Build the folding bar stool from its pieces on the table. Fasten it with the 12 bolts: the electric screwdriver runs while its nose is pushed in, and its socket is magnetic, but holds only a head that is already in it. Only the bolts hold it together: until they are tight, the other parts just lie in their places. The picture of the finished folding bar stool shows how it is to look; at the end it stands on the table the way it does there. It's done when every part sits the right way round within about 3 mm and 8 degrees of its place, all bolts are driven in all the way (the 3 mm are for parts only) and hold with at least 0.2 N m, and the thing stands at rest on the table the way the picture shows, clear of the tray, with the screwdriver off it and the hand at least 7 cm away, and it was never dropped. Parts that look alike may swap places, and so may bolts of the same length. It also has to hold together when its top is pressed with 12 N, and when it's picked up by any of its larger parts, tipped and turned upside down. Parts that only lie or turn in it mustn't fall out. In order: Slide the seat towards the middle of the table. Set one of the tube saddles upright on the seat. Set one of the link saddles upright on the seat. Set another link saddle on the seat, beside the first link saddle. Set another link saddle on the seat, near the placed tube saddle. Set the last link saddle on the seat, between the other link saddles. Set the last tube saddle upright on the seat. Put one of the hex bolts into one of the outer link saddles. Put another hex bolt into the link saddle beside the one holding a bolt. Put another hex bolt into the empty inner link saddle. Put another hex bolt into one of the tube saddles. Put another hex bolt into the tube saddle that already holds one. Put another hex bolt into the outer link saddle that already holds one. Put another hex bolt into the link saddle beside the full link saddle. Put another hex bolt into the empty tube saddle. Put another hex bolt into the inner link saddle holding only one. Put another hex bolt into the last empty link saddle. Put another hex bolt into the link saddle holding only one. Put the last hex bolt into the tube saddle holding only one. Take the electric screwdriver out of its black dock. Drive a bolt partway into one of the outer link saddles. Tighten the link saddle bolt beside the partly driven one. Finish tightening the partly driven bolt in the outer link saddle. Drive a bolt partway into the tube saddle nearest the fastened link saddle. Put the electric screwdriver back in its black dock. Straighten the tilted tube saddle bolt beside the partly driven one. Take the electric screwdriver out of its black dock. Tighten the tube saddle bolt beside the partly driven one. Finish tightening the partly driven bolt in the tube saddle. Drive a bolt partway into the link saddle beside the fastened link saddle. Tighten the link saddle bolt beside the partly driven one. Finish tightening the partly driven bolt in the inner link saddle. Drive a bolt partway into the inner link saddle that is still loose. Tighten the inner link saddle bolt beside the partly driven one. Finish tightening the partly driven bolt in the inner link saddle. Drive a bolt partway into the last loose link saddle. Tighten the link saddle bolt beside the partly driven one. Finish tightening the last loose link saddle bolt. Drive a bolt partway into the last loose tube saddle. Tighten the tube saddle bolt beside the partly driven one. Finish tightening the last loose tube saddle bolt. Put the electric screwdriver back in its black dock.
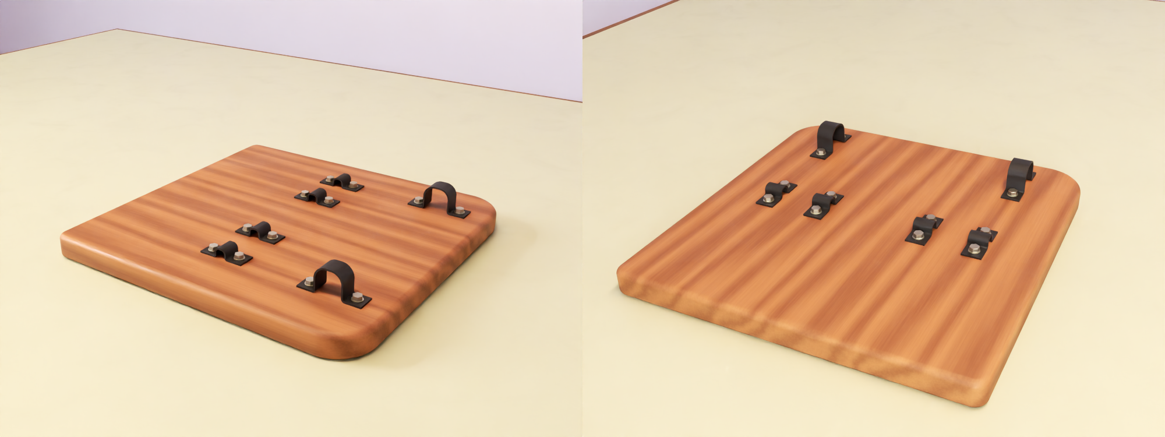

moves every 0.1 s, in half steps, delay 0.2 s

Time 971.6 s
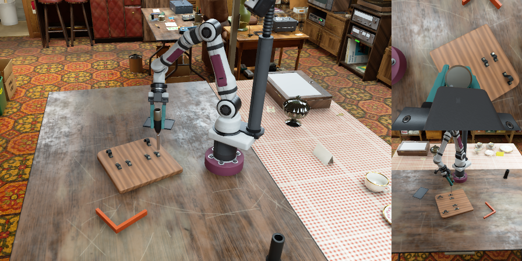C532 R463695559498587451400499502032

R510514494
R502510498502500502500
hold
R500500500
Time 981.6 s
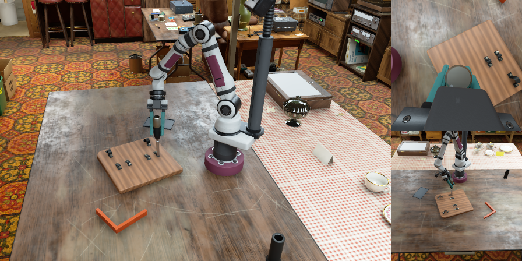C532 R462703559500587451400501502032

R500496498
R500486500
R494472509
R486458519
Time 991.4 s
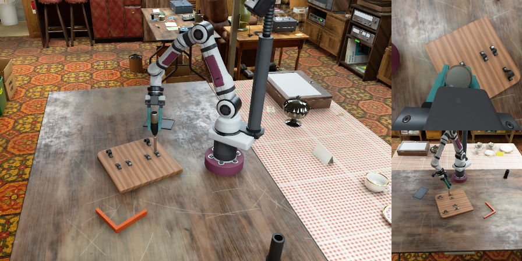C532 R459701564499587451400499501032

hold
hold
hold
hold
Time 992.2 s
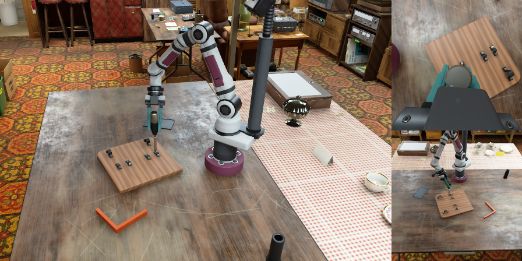C532 R459701564499587450400500501032

hold
hold
hold
hold
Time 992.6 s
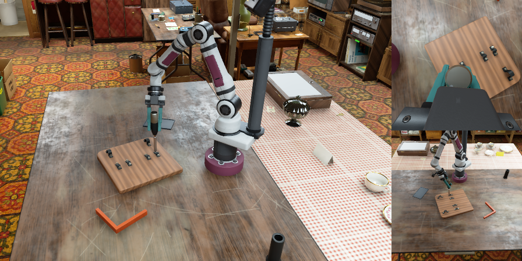C532 R459701564499587450400500501032

hold
R502504500
R502508500
R500508500
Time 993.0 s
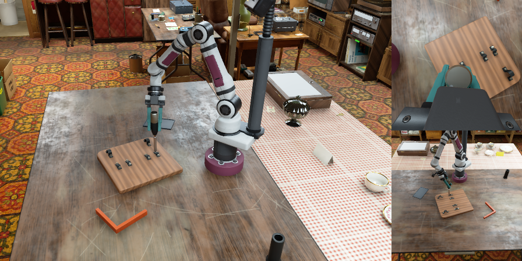C532 R459701564499587450400500501032

hold
hold
hold
hold
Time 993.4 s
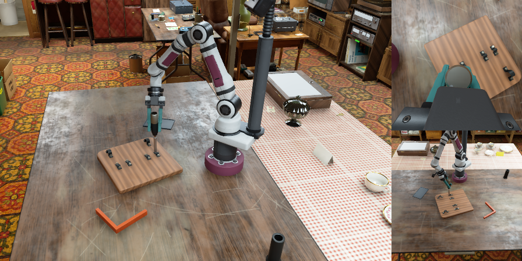C532 R459702564499587450400500502032

hold
hold
hold
hold
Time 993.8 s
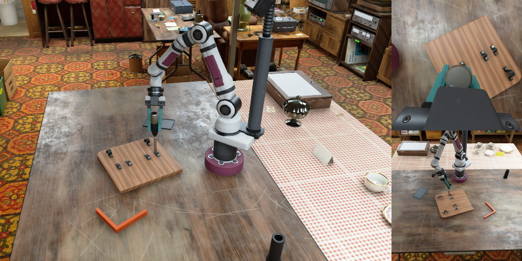C532 R459702564499587451400499502032

hold
hold
hold
hold
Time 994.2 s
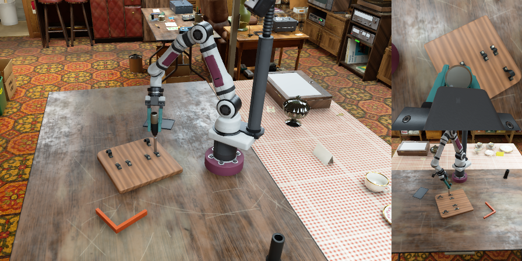C532 R459702564499587451400499502032

hold
R502506500
R502508500
R502508500
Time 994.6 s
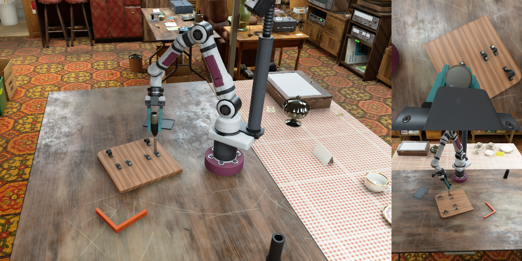C532 R459702564499587451400499502032

hold
hold
hold
hold
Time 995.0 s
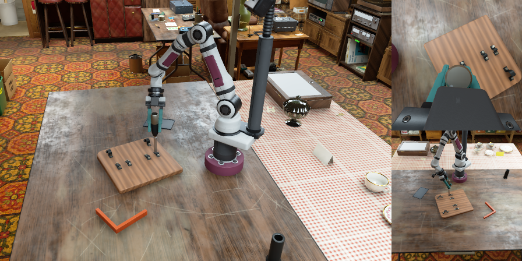C532 R459702565498587450400499501032

hold
hold
hold
hold
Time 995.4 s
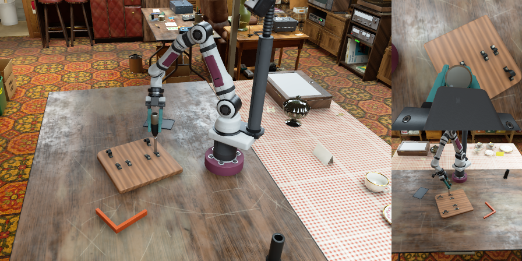C532 R459702565498587450400499501032

hold
hold
hold
hold
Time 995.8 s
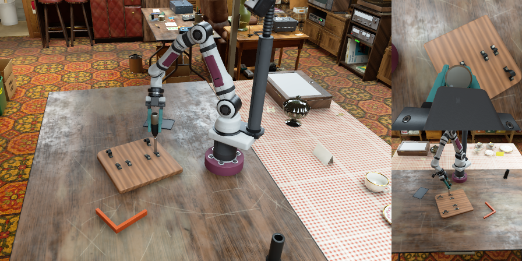C532 R459702564498587450400499501032

hold
hold
hold
hold
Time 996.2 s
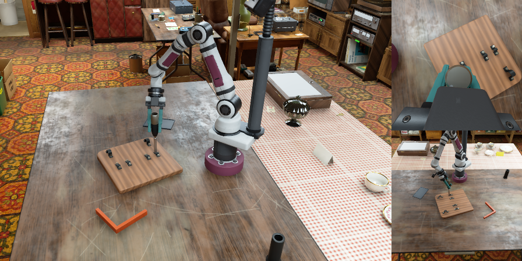C532 R459702564498587450400499502032

hold
R500506500
hold
hold
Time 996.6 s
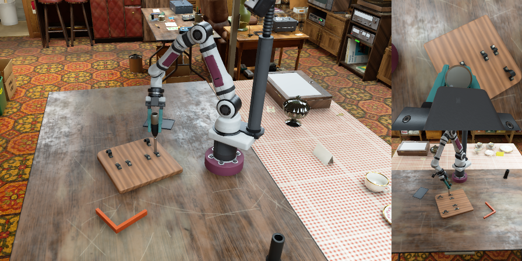C532 R459702564498587450400499502032

hold
R500506498
hold
hold
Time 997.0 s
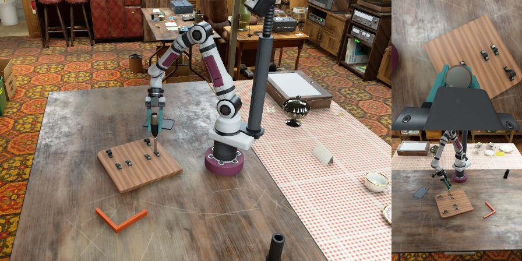C532 R459703564499587450400499501032

R500506500
hold
hold
hold
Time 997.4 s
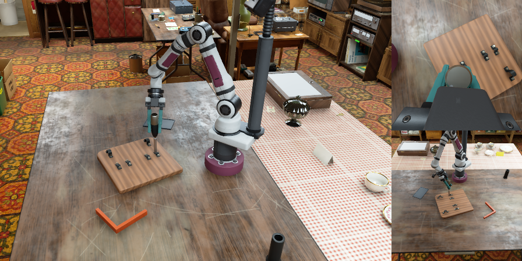C532 R459703564499587451400499501032

R502506500
hold
R500506498
hold
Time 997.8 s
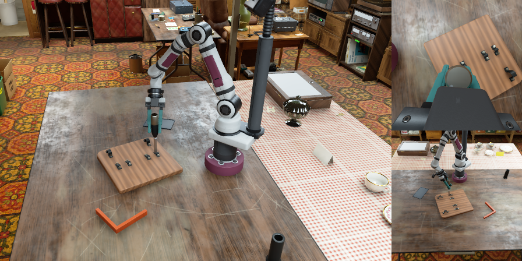C532 R459703565499587450400499501032

hold
hold
hold
hold
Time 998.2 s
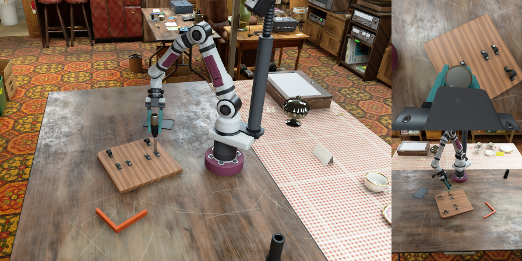C532 R459703564499587451400499501032

hold
hold
hold
hold
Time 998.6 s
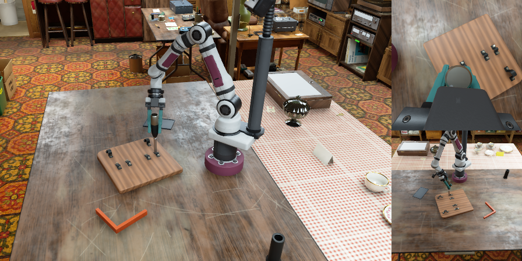C532 R459703564499587451400499501032

hold
hold
hold
hold
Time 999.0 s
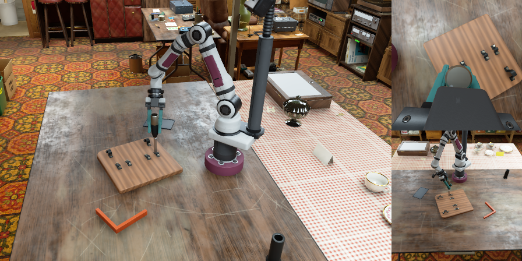C532 R459703564499587451400499501032

hold
R500502500
R502492500
R503478497
R509462488
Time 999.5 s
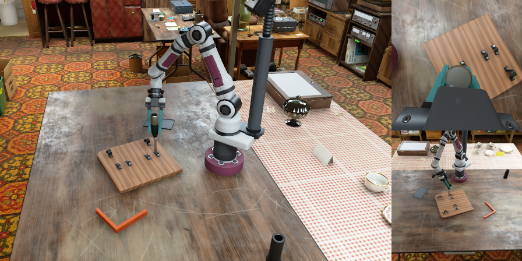C532 R459703564499587451400499501032

R513458478
R516472473
R513486476
R507494487
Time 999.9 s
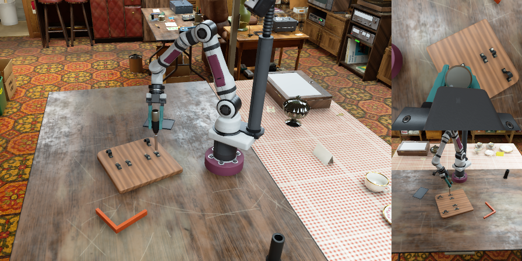C532 R461697562498587451400499502032

hold
hold
hold
hold
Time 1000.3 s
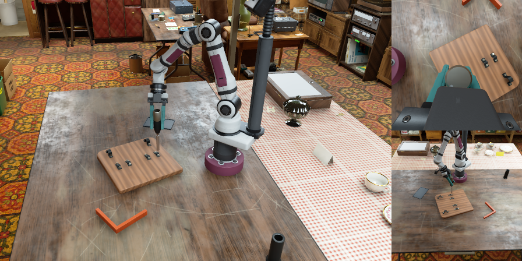C532 R463695559499587451400500502032

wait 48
R500506500
R500516500
R500518500
R500516500
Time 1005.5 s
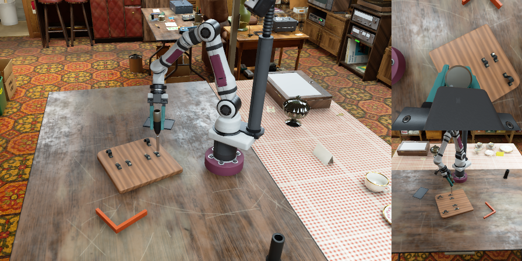C532 R463696559499587450400500502032

R500512500
R500508500
R500504500
hold
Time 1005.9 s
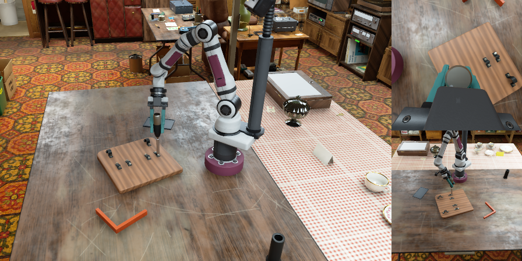C532 R463700559499587450400500502032

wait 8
R500498502
R499500504
hold
hold
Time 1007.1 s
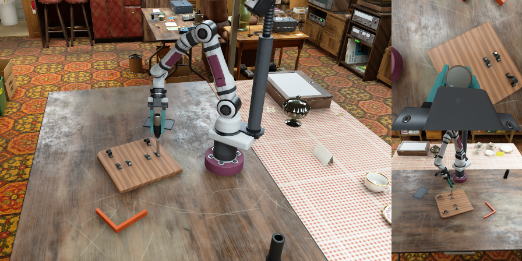C532 R463700559499587451400500502032

R500498500
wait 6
R500498498
hold
hold
